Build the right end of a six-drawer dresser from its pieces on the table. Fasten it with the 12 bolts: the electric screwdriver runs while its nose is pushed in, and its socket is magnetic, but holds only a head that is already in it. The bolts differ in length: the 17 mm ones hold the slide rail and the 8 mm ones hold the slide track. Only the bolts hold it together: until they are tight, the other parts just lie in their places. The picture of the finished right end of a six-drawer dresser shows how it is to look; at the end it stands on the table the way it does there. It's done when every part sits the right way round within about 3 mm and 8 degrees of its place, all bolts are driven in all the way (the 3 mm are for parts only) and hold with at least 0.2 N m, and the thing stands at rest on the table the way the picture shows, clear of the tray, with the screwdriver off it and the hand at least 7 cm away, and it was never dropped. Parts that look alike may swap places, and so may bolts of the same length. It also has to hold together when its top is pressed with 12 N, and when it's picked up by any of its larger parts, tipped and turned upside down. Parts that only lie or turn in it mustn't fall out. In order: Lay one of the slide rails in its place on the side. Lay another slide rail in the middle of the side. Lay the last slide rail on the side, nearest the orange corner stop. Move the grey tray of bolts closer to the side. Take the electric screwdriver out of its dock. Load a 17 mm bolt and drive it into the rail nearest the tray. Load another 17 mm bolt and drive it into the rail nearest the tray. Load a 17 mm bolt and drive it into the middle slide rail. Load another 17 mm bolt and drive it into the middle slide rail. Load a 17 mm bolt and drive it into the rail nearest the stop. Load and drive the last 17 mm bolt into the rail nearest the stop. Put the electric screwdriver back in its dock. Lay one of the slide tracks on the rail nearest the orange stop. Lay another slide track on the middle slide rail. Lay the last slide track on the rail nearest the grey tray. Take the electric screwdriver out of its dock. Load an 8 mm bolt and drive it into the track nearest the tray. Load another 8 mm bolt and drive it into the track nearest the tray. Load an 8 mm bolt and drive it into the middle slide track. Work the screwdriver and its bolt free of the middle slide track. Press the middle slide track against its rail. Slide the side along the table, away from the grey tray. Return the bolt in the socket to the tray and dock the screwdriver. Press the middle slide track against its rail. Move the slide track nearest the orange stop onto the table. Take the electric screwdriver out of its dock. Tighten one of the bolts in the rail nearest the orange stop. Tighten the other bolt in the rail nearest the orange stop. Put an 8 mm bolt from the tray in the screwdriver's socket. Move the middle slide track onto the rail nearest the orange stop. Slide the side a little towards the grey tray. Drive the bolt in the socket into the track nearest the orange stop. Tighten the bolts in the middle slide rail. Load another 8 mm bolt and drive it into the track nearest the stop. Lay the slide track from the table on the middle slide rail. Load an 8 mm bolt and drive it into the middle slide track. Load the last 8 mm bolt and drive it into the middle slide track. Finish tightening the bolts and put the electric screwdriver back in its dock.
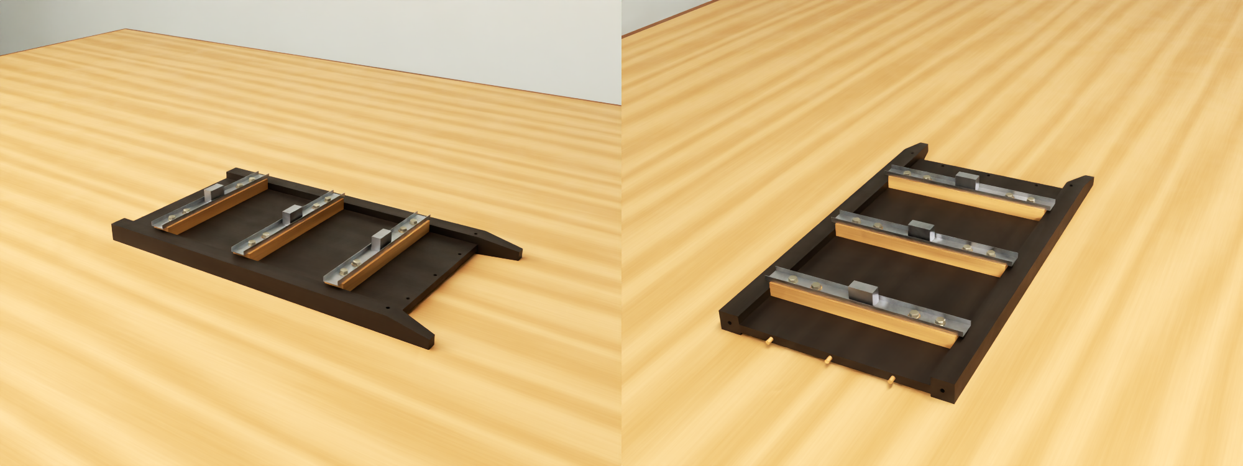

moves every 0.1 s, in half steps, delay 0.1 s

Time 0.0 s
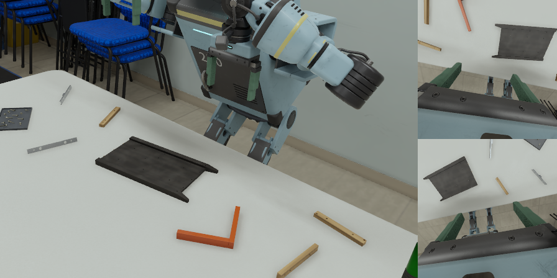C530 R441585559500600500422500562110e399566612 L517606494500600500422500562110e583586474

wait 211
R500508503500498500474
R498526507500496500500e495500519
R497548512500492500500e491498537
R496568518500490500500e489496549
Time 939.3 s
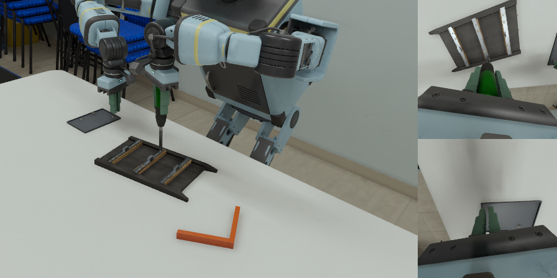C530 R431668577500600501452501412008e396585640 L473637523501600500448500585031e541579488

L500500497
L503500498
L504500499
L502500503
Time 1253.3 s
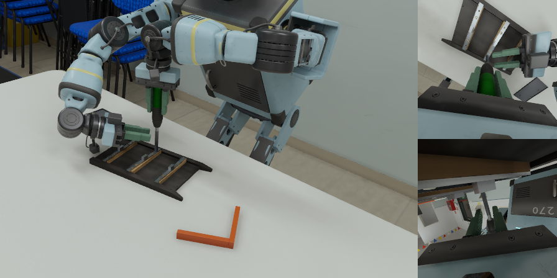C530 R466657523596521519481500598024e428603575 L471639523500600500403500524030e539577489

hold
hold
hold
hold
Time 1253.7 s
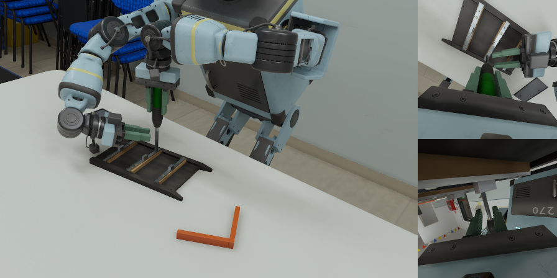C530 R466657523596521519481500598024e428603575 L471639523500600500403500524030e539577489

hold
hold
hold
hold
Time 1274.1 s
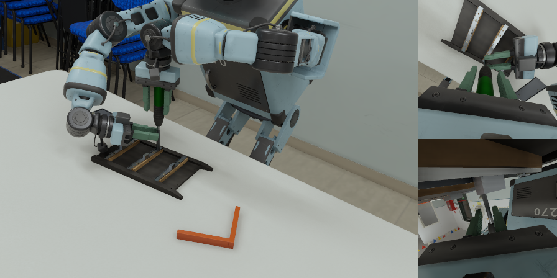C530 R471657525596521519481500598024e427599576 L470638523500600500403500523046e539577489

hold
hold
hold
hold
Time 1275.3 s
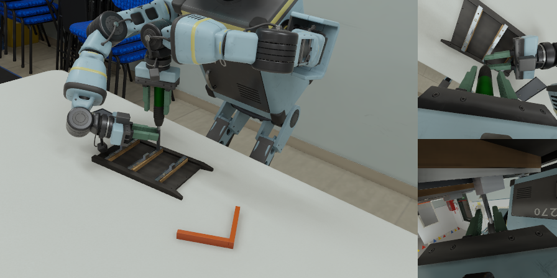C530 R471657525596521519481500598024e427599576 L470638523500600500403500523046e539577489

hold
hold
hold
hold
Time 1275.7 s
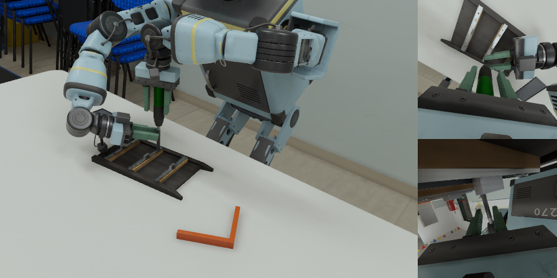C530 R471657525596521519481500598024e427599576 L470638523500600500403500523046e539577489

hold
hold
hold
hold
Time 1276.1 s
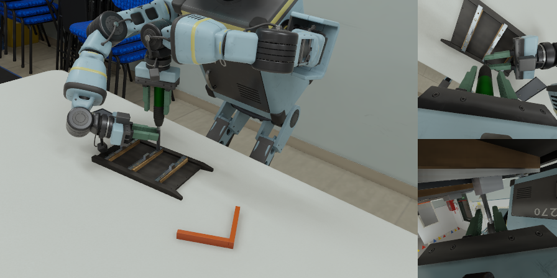C530 R471657525596521519481500598024e427599576 L470638523500600500403500523046e539577489

hold
hold
hold
hold
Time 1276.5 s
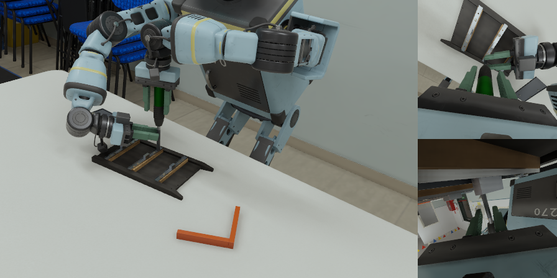C530 R471657525596521519481500598024e427599576 L470638523500600500403500523046e539577489

hold
hold
hold
hold
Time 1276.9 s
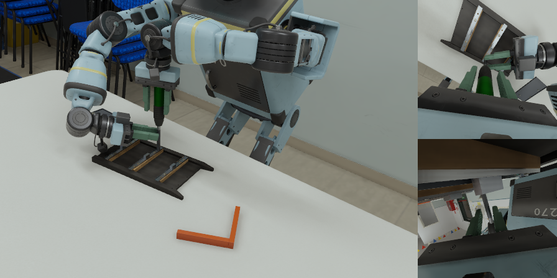C530 R471657525596521519481500598024e427599576 L470638523500600500403500523046e539577489

hold
hold
hold
hold
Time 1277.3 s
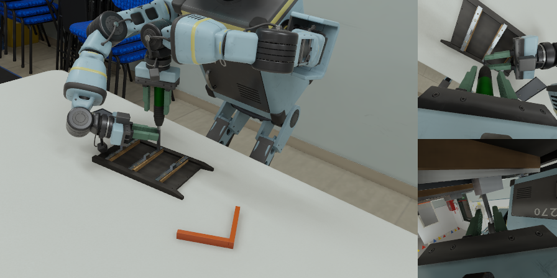C530 R471657525596521519481500598024e427599576 L470638523500600500403500523046e539577489

hold
hold
hold
hold
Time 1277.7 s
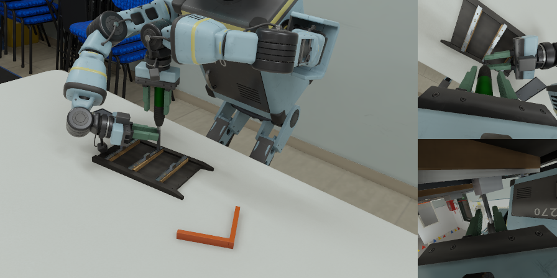C530 R471657525596521519481500598024e427599576 L470638523500600500403500523046e539577489

hold
hold
hold
hold
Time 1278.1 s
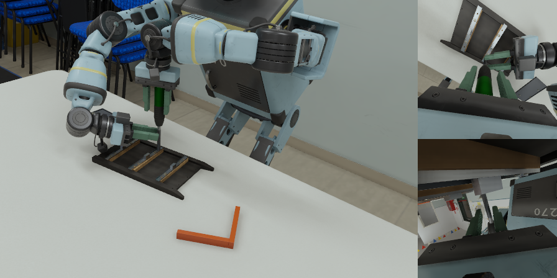C530 R471657525596521519481500598024e427599576 L470638523500600500403500523046e539577489

hold
hold
hold
hold
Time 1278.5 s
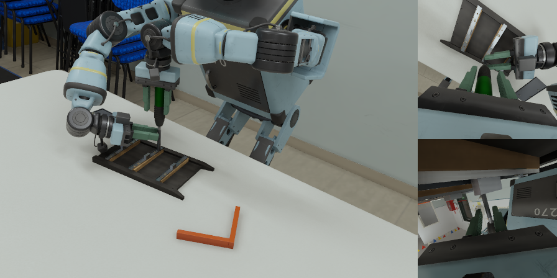C530 R471657525596521519481500598024e427599576 L470638523500600500403500523046e539577489

hold
hold
hold
hold
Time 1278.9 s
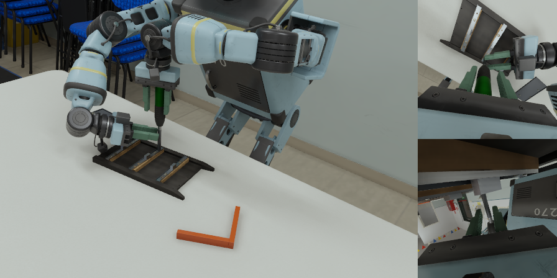C530 R471657525596521519481500598024e427599576 L470638523500600500403500523046e539577489

hold
hold
hold
hold
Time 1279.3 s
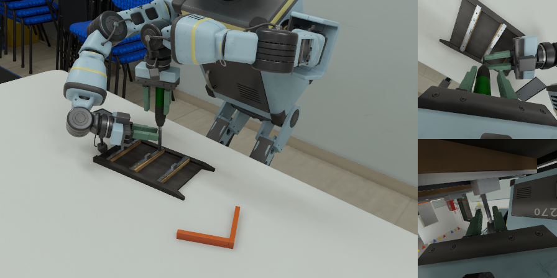C530 R471657525596521519481500598024e427599576 L470638523500600500403500523046e539577489

hold
hold
hold
hold
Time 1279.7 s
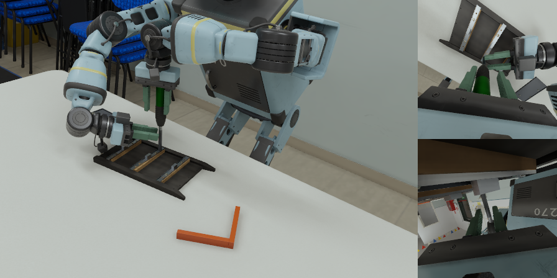C530 R471657525596521519481500598024e427599576 L470638523500600500403500523046e539577489

hold
hold
hold
hold
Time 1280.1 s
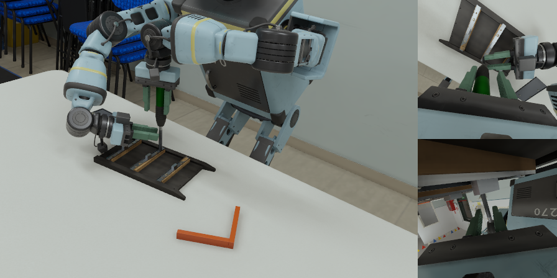C530 R471657525596521519481500598024e427599576 L470638523500600500403500523046e539577489

hold
hold
hold
hold
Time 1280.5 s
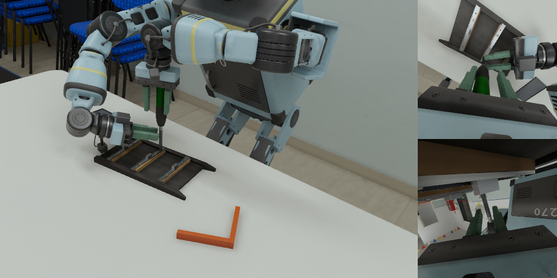C530 R471657525596521519481500598024e427599576 L470638523500600500403500524046e539577489

hold
hold
hold
hold
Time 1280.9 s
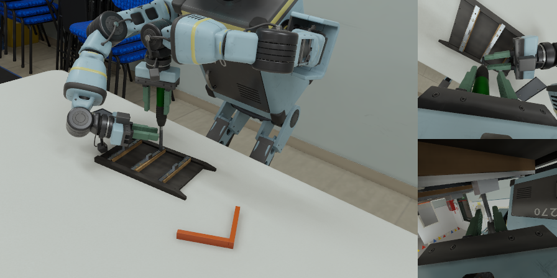C530 R471657525596521519481500598024e427599576 L470638523500600500403500523046e539577489

hold
hold
hold
hold
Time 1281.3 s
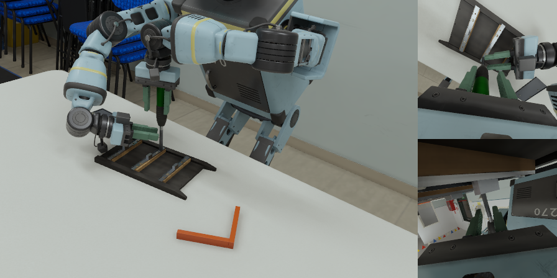C530 R471657525596521519481500598024e427599576 L470638523500600500403500524046e539577489

hold
hold
hold
hold
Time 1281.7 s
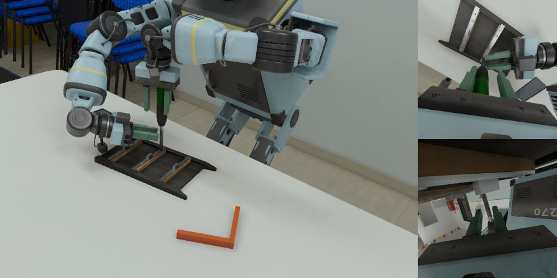C530 R471657525596521519481500598024e427599576 L470638523500600500403500524046e539577489

hold
hold
hold
hold
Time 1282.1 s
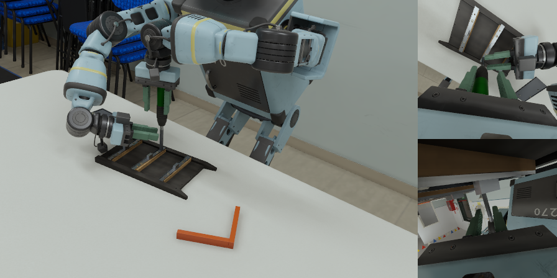C530 R471657525596521519481500598024e427599576 L470638523500600500403500524046e539577489

hold
hold
hold
hold
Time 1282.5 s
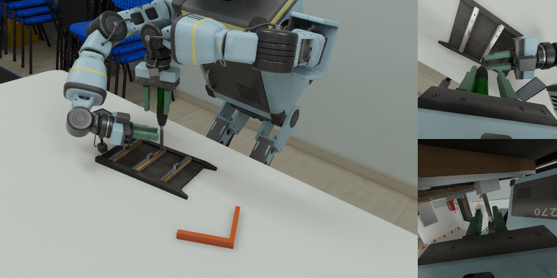C530 R471657525596521519481500598024e427599576 L470638523500600500403500524046e539577489

hold
hold
hold
hold
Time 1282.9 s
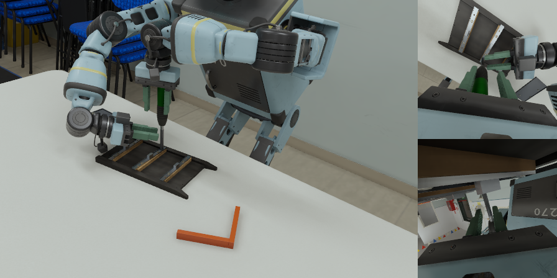C530 R471657525596521519481500598024e427599576 L470638523500600500403500524046e539577489

hold
hold
hold
hold
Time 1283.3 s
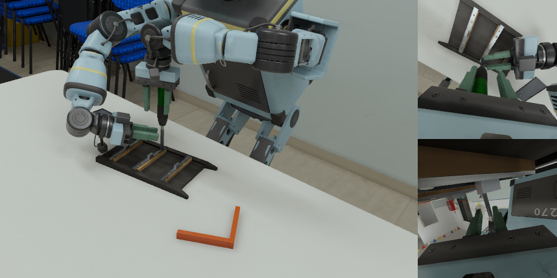C530 R471657525596521519481500598024e427599576 L470638523500600500403500524046e539577489

hold
hold
hold
hold
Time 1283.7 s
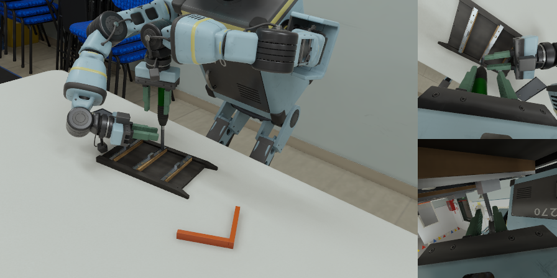C530 R471657525596521519481500598024e427599576 L470638523500600500403500524046e539577489

hold
hold
hold
hold
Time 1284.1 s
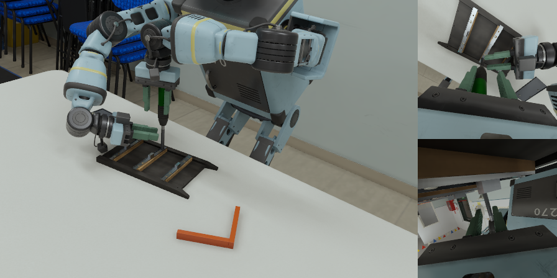C530 R471657525596521519481500598024e427599576 L470638523500600500403500524046e539577489

hold
hold
hold
hold
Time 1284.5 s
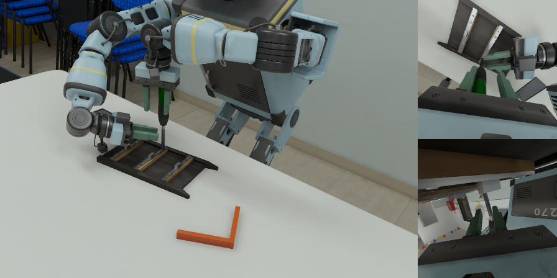C530 R471657525596521519481500598024e427599576 L470638523500600500403500524046e539577489

hold
hold
hold
hold
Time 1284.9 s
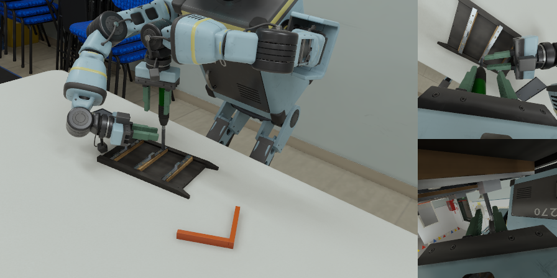C530 R471657525596521519481500598024e427599576 L470638523500600500403500524046e539577489

hold
hold
hold
hold
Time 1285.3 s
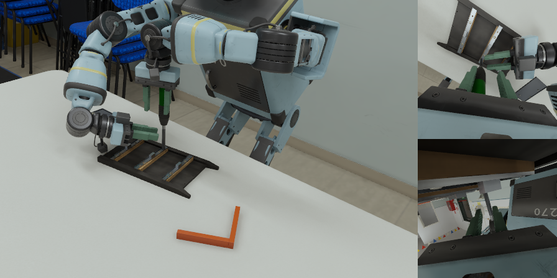C530 R471657525596521519481500598024e427599576 L470638523500600500403500524046e539577489

hold
hold
hold
hold
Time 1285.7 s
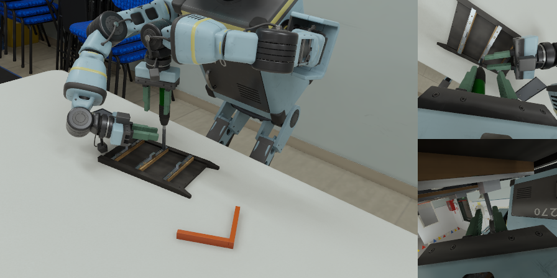C530 R471657525596521519481500598024e427599576 L470638523500600500403500523046e539577489

hold
hold
hold
hold
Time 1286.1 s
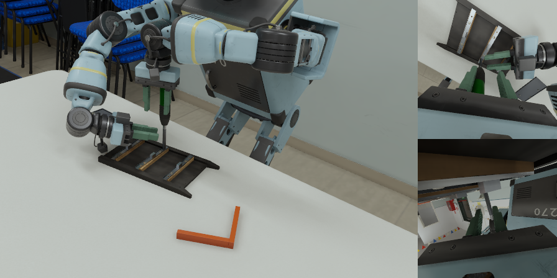C530 R471657525596521519481500598024e427599576 L470638523500600500403500523046e539577489

hold
hold
hold
hold
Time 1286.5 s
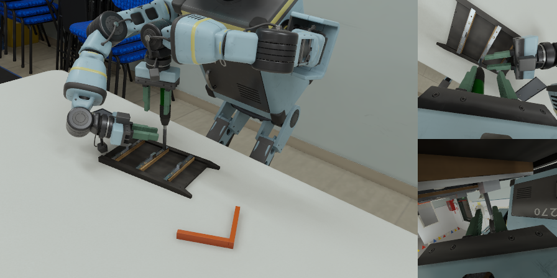C530 R471657525596521519481500598024e427599576 L470638523500600500403500523046e539577489

hold
hold
hold
hold
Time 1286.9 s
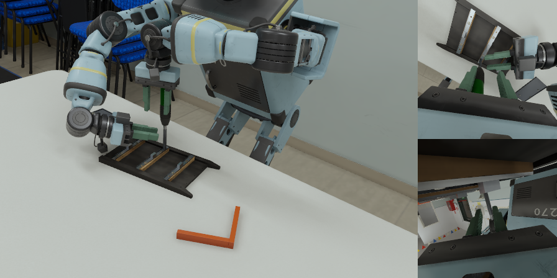C530 R471657525596521519481500598024e427599576 L470638523500600500403500523046e539577489

hold
hold
hold
hold
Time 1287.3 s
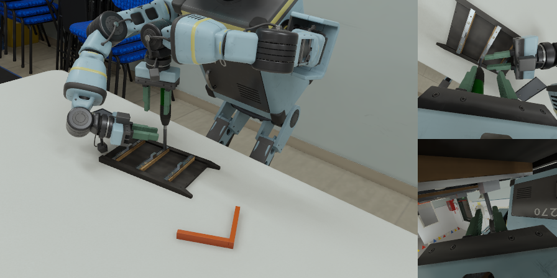C530 R471657525596521519481500598024e427599576 L470638523500600500403500523046e539577489

hold
hold
hold
hold
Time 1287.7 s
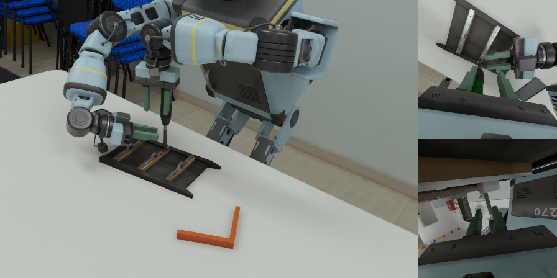C530 R471657525596521519481500598024e427599576 L470638523500600500403500523046e539577489

hold
hold
hold
hold
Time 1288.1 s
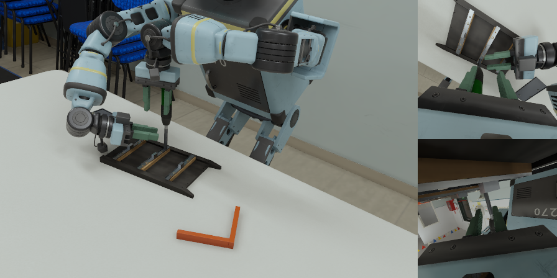C530 R471657525596521519481500598024e427599576 L470638523500600500403500523046e539577489

hold
hold
hold
hold
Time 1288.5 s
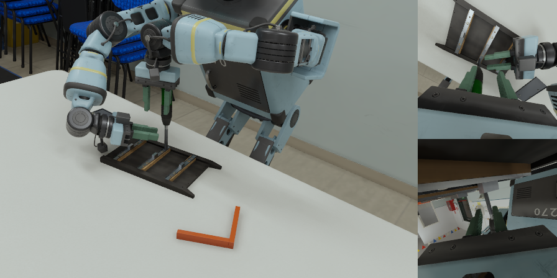C530 R471657525596521519481500598024e427599576 L470638523500600500403500523046e539577489

hold
hold
hold
hold
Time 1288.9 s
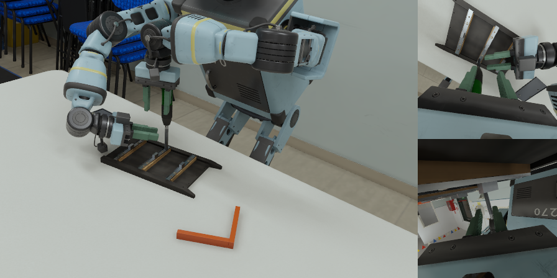C530 R471657525596521519481500598024e427599576 L470638523500600500403500523046e539577489

hold
hold
hold
hold
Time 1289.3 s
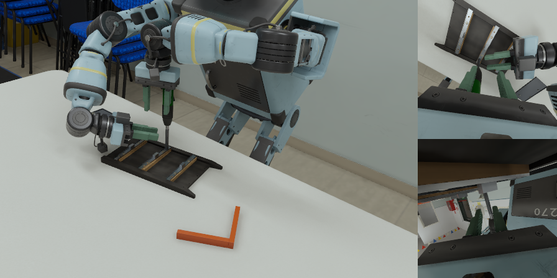C530 R471657525596521519481500598024e427599576 L470638523500600500403500523046e539577489

hold
hold
hold
hold
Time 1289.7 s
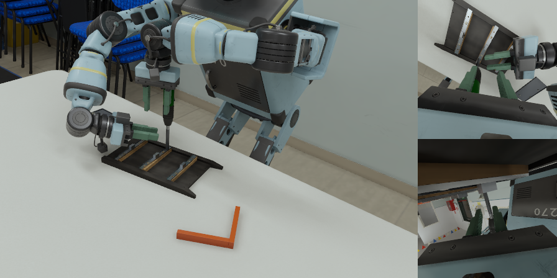C530 R471657525596521519481500598024e427599576 L470638523500600500403500523046e539577489

hold
hold
L501500502500502500516
L501500504499506498500
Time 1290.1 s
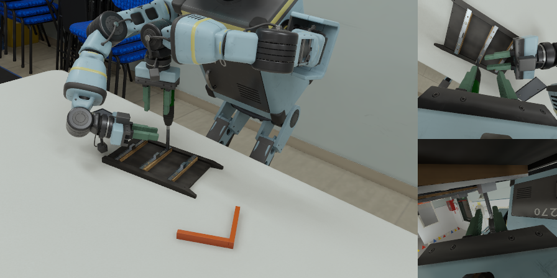C530 R471657525596521519481500598024e427599576 L470638523500600500403500524046e539577489

L502500506499510498500
L503498508497512500500
L503500508497514500500
L503500510496512498500
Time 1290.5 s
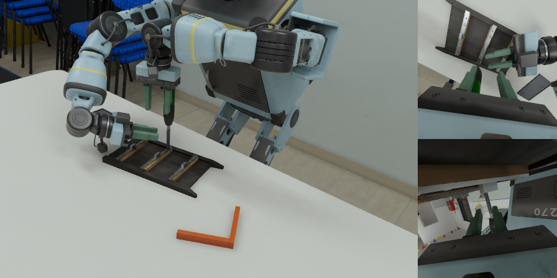C530 R471657525596521519481500598024e427599576 L471638525500600498405501531046e539577489

L503500510496512498500
L502500509497512500500
L503500508499516498500
L504500505500524497500e497496502
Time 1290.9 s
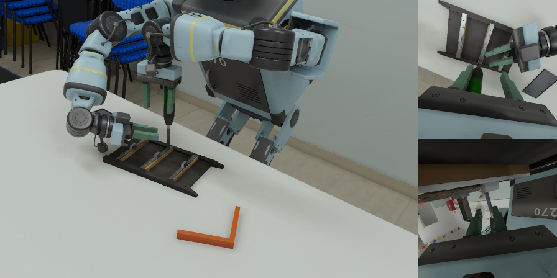C530 R471657525596521519481500598024e427599576 L472638526501600496408502540062e538576490

L501500502500534497500
L500500500500538500500
L500502500502540499500
L500500500500542497500
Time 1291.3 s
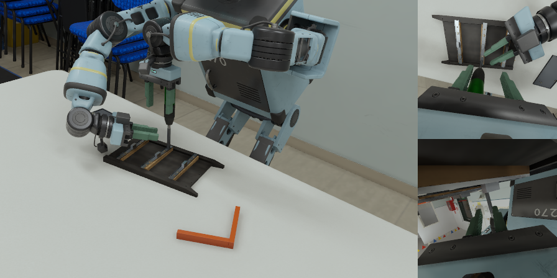C530 R471657525596521519481500598024e427600576 L472638527501600496421503562062e537576490

L500500500499542498500
L500500500500542500500
L500500500502542499500e500500500
L500500500500542497500
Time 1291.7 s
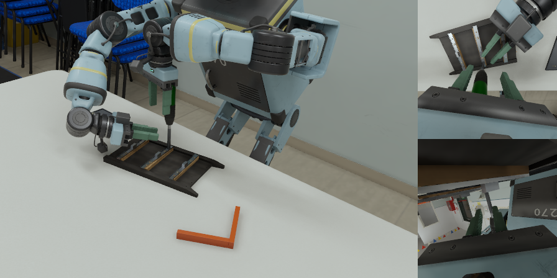C530 R471657525596521519481500598024e427599576 L472638527501600496445504583062e537578490

L500498500500542497500
L500500500500542497500
L502500499502542499500
L501500502502542499500
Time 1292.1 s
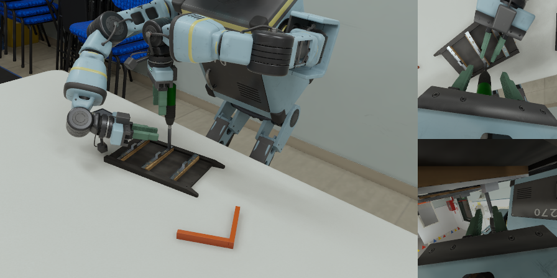C530 R471657525596521519481500598024e427600576 L472638527502600496474505596062e537579490

L500500500499540498500
L498502501499540498500
L498502501500542497500e498500501
L498500501502542499500
